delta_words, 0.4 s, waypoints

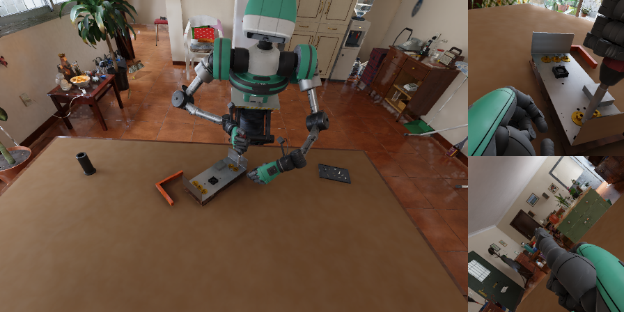R 128 541 678, 88 -5 -48, -48 -9 -87, 0, tips 67 94 79, 22 40 73, 5 34 63, -11 34 63, -29 44 73. L 128 709 667, -51 70 49, 70 0 72, 1, tips 17 -35 106, 18 -59 108, 6 -43 74, -10 -41 66, -21 -39 59. Base. Camera 1515, 5 68 74, 100 -7 0

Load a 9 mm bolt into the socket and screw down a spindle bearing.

R left 3 up 14 tipright 1t497501500i500501497m500501496r500501498l500500498 L right 0 close 1t500500500i500500500m500500500r500500500l500500500 B500500500
